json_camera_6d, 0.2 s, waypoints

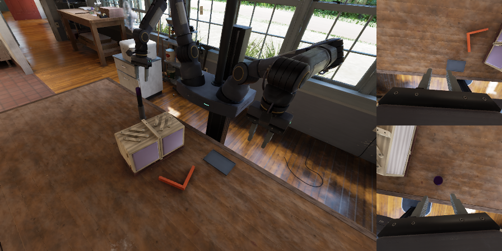R -277 -283 1000, -13 85 52, -90 -32 30, 56. L 224 48 544, -5 76 65, -76 -45 47, 36. Base. Camera 725, 5 -76 -65
{"right": {"position": [-0.277, -0.283, 1.000], "rotation": [-0.421, 0.425, -0.801, -0.898, -0.318, 0.303], "gripper": 0.056}, "left": {"position": [0.224, 0.048, 0.544], "rotation": [-0.647, 0.473, -0.598, -0.761, -0.450, 0.467], "gripper": 0.036}, "base": [0.000, 0.000, 0.000]}

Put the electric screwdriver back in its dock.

{"done": true}
